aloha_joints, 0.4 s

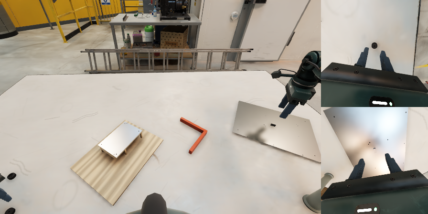R joints 74 50 -60 44 -110 94 -70, 551 -521 101, 0 0 -100, 87 -50 0, 60. L joints 111 109 -124 131 -104 84 -95, 255 422 60, 0 0 -100, -87 49 0, 34. Torso joints 330. Base. Camera 114 -3 507, 76 -3 -65, -3 -100 0
[1.945, 1.899, -2.167, 2.279, -1.818, 1.469, -1.657, 0.31, 1.285, 0.865, -1.043, 0.760, -1.918, 1.645, -1.215, 0.54, 0.330, 0.000, 0.000, 0.000]

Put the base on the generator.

[1.935, 1.892, -2.179, 2.276, -1.829, 1.451, -1.652, 0.31, 1.285, 0.865, -1.043, 0.760, -1.919, 1.645, -1.215, 0.54, 0.330, 0.000, 0.000, 0.000]
